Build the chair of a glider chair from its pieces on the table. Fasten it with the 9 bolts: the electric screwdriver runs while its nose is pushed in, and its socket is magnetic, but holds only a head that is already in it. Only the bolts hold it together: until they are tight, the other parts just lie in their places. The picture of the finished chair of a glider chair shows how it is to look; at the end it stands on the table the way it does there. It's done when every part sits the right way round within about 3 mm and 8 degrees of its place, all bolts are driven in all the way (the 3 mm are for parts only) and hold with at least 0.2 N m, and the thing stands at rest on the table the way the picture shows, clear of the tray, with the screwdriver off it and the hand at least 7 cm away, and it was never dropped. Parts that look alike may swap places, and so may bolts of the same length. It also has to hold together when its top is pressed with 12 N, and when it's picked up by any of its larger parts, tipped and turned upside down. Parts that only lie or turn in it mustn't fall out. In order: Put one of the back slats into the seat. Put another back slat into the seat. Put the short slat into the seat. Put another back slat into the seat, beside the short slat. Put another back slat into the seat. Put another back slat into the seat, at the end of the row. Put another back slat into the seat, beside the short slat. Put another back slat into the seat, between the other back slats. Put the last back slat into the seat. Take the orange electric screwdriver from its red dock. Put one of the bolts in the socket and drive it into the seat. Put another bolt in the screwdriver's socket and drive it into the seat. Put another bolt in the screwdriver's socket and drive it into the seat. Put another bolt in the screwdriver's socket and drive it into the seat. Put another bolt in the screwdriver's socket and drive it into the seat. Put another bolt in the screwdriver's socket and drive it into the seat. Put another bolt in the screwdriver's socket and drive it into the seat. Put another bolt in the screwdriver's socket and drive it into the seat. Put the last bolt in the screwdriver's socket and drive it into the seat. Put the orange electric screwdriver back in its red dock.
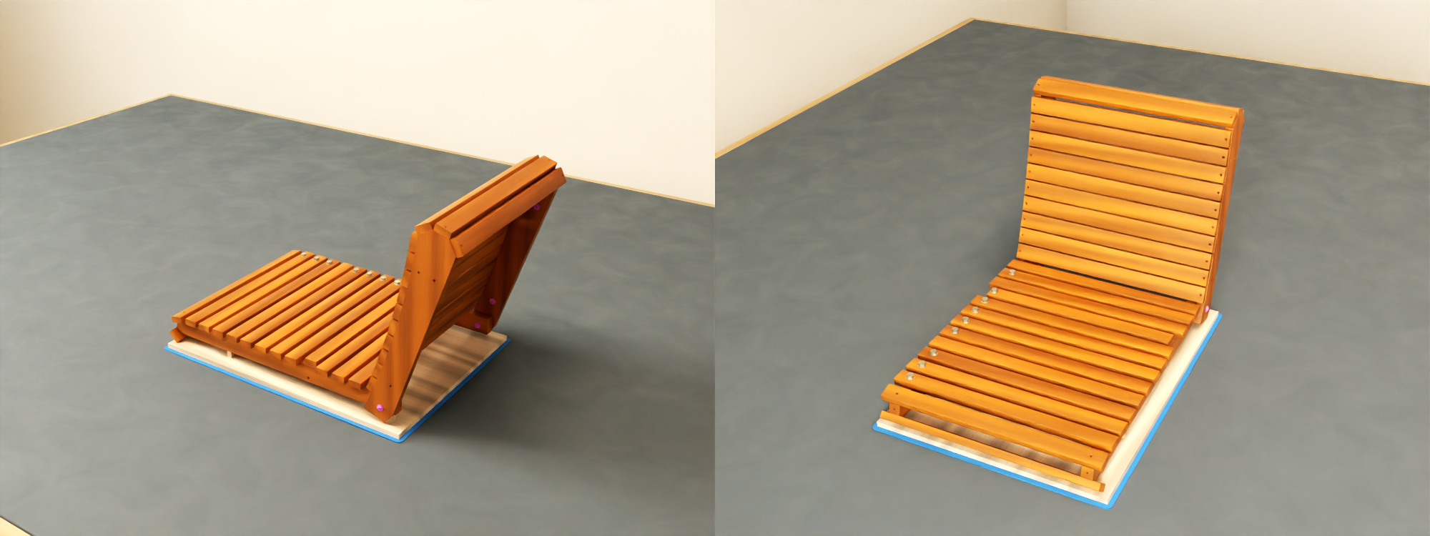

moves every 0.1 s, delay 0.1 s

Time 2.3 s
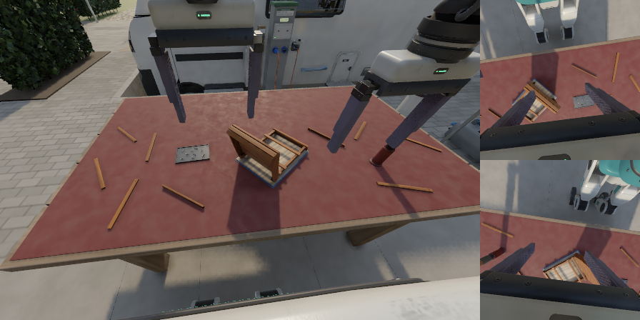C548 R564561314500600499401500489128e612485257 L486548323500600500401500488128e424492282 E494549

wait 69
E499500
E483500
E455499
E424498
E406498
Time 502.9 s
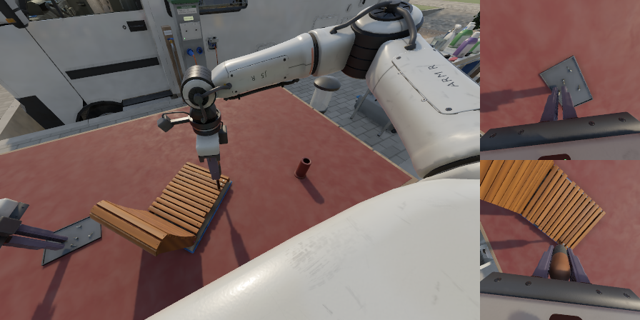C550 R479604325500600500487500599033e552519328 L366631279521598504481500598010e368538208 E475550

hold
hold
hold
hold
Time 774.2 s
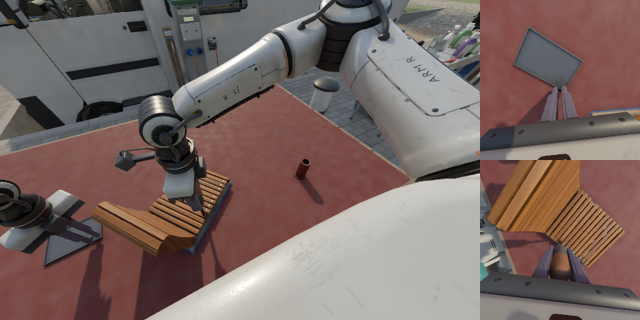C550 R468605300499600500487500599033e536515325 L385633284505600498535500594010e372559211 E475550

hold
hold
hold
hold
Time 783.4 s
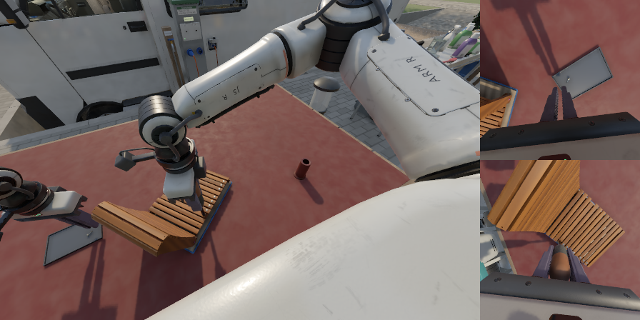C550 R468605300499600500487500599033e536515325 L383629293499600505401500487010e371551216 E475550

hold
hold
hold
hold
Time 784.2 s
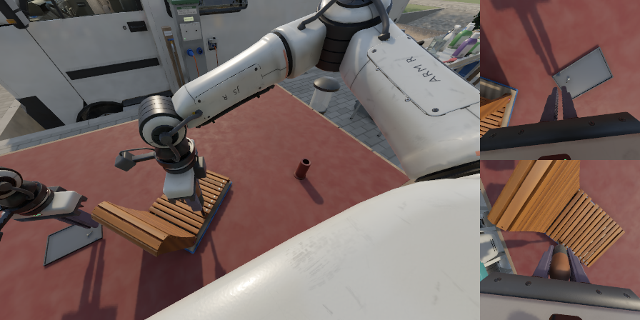C550 R468605300499600500487500599033e536515325 L383629293499600505401500487010e371551216 E475550

hold
hold
hold
hold
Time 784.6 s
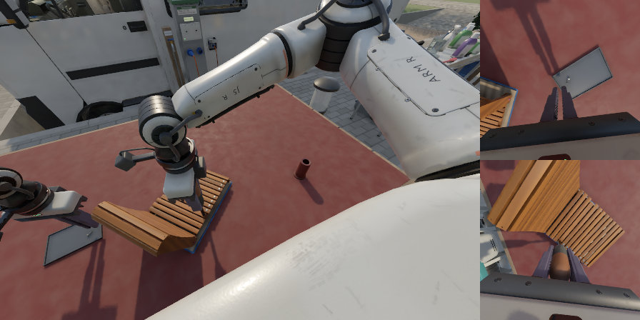C550 R468605300499600500487500599033e536515325 L383629293499600505401500487010e371551216 E475550

hold
hold
hold
hold
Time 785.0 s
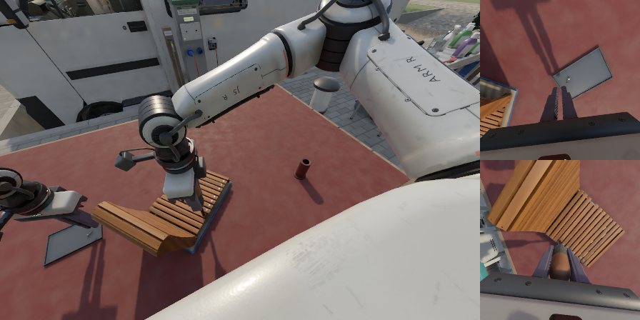C550 R468605300499600500487500599033e536515325 L383629293499600505401500487010e371551216 E475550

hold
hold
hold
hold
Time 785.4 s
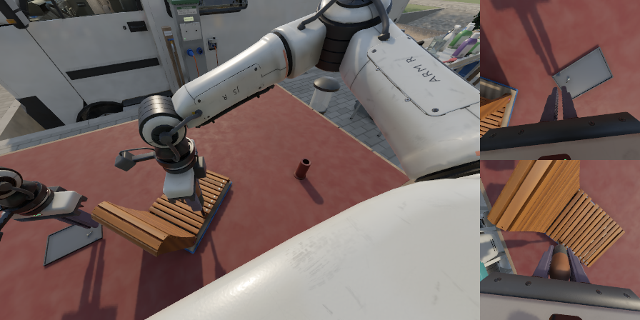C550 R468605300499600500487500599033e536515325 L383629293499600505401500487010e371551216 E475550

hold
hold
hold
hold
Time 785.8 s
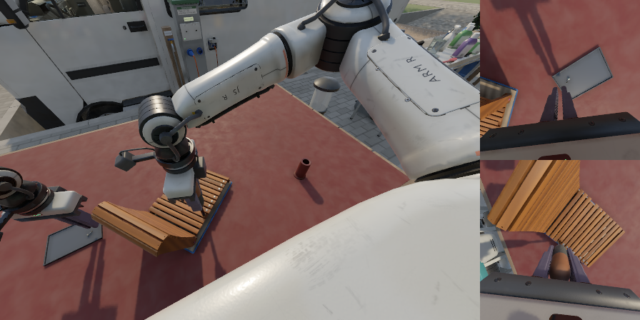C550 R468605300499600500487500599033e536515325 L383629293499600505401500487010e371551216 E475550

hold
hold
R500502500 L499501500500498500500
R500497500 L499501500500496500500
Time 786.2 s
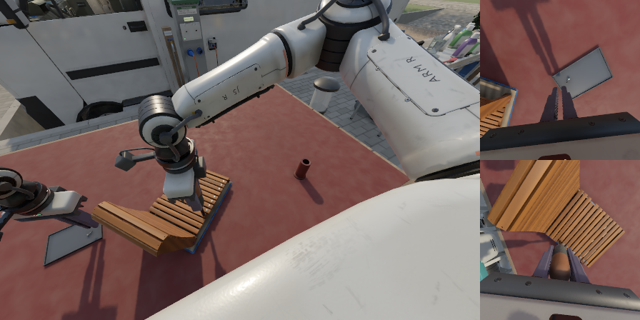C550 R468605300499600500487500599033e536515325 L383629293499600505401500487010e371551216 E475550

R500495499 L499500500500491500500
R500494499 L500500500500485499500
R500489500 L500500500500482499500
R499487500 L500501500500482499500
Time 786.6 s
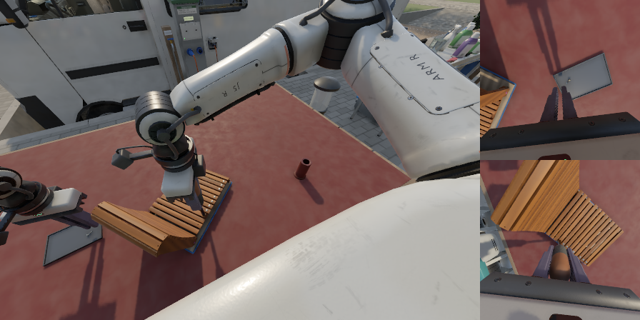C550 R469603300500600500487500599033e536514324 L383629292499600505404501471010e371552216 E475550

R499488501 L500501500500481499500
R500490501 L500501499500481499500
R501494500 L500500499500481499500
L499501499500481499500
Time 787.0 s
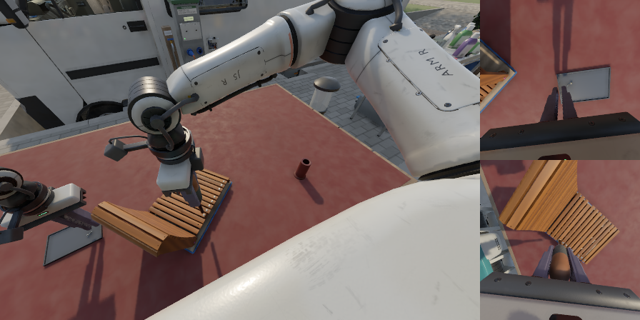C550 R468598300499600500487500599033e537512324 L383630292499600505419502442010e371552216 E475550

L499501500500481499500
R500499500 L500501500500481499500
L500501500500481499500e499498499
L499501499501481499500
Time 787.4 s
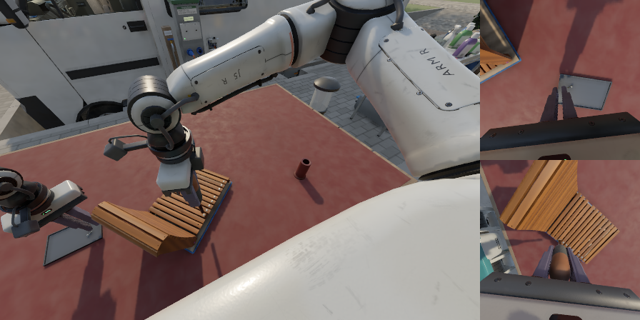C550 R468598300500600500487500599033e537512324 L382630292499600505439503421010e371552216 E475550

L499500499501481499500
L500500500500481499500
L500501500500481498500
L500501500500481498500
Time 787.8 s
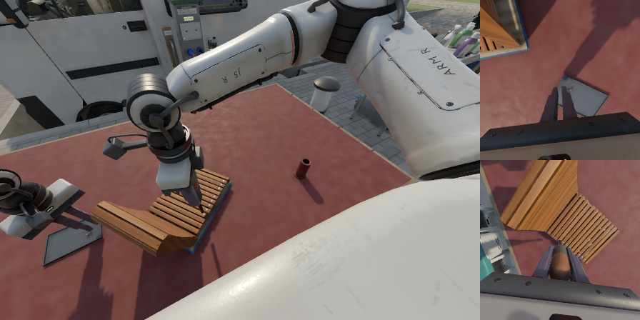C550 R468598300500600500487500599033e537511324 L382630292500600505464505407010e371552215 E475550

L499500500500481499500
L499500500500481499500
L499501499500481499500
L499501499500481499500
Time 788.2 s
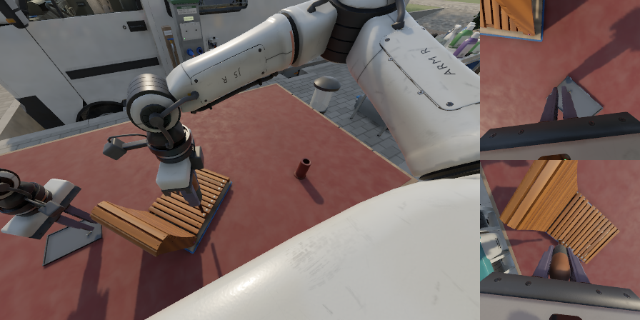C550 R468598300499600500487500599033e537511324 L382630292500600505489505401010e371553215 E475550

L500501499500481499500
L500500500500481499500
L500500500500481499500
L499501500500481499500
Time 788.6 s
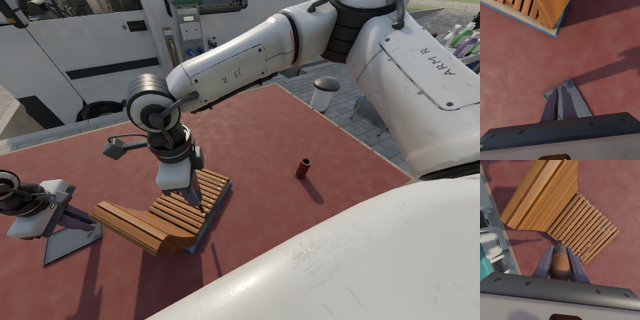C550 R468598300500600500487500599033e537512324 L382630292500600505519505402010e371554215 E475550

L499501499500481499500
L499500499500482499500
L500500499500482499500
L500501500500481499500
